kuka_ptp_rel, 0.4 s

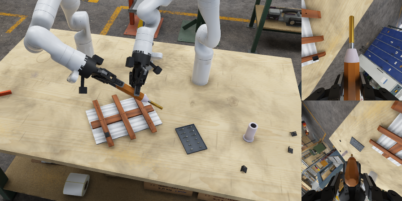R joints 20 34 15 81 -63 81 -15, 522 15 322, -15 79 -60, -53 -57 -63, 51. L joints 38 14 -15 121 82 41 119, 499 84 278, 77 0 -64, 52 57 63, 30. Camera 1254 307 1014, -69 -15 -71, -21 98 0

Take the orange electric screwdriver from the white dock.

R: PTP_REL {A1 2.67, A2 0.98, A3 1.12, A4 1.02, A5 -1.66, A6 -1.73, A7 0.75}
L: GRIP(0.0)
